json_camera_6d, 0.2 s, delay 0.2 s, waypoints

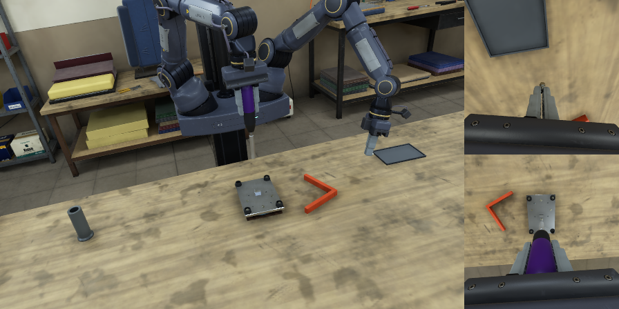R 44 -125 939, 12 86 50, -97 22 -14, 32. L 465 -10 1174, -13 92 36, -4 36 -93, 3. Base. Camera 688, -12 -86 -50
{"right": {"position": [0.044, -0.125, 0.939], "rotation": [0.231, 0.461, -0.857, -0.965, 0.220, -0.142], "gripper": 0.032}, "left": {"position": [0.465, -0.010, 1.174], "rotation": [0.991, 0.132, 0.007, -0.041, 0.361, -0.932], "gripper": 0.003}, "base": [0.000, 0.000, 0.000]}

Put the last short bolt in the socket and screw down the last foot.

{"right": {"position": [0.044, -0.125, 0.939], "rotation": [0.228, 0.465, -0.855, -0.965, 0.223, -0.136], "gripper": 0.000}, "left": {"position": [0.448, -0.011, 1.170], "rotation": [0.966, 0.230, -0.116, -0.182, 0.290, -0.939], "gripper": 0.000}, "base": [0.000, 0.000, 0.000]}
